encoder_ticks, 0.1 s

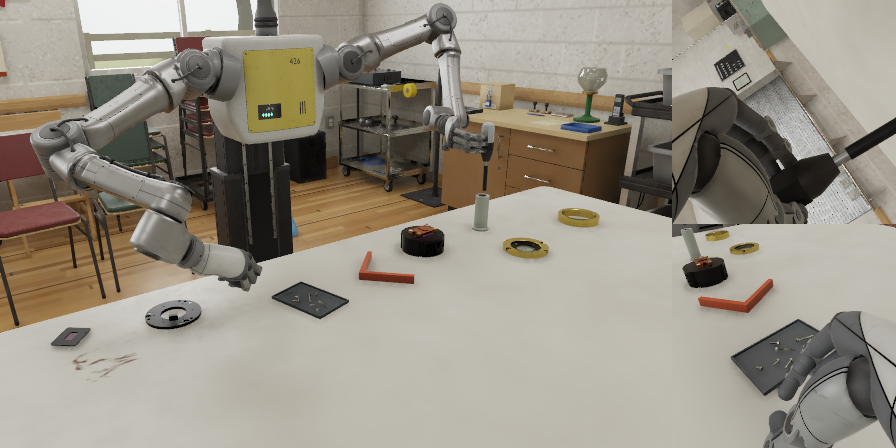R joints 25 69 -39 98 121 -62 -25, 484 -320 72, -49 40 -77, 65 76 -2, 3, tips 17 37 123, 19 65 124, 7 47 80, -11 44 71. L joints 13 110 -70 123 -89 -53 82, 455 458 251, 93 35 -10, -34 94 5, 27, tips 15 -27 134, 25 -71 135, 7 -71 135, -11 -71 131. Torso joints 734. Base. Camera 1480 -739 583, -78 52 -35, 56 83 -2
2335,2832,1608,3166,3424,1345,1761,3,17,37,123,19,65,124,7,47,80,-11,44,71,2193,3304,1247,3450,1033,1444,2986,27,15,-27,134,25,-71,135,7,-71,135,-11,-71,131,734,0,0,2048

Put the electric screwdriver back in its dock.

2293,2869,1635,3135,3450,1333,1668,4,17,36,123,18,66,124,7,47,80,-11,44,71,2192,3300,1246,3449,1034,1444,2981,13,15,-57,124,23,-56,130,6,-63,133,-11,-66,130,736,0,0,2048
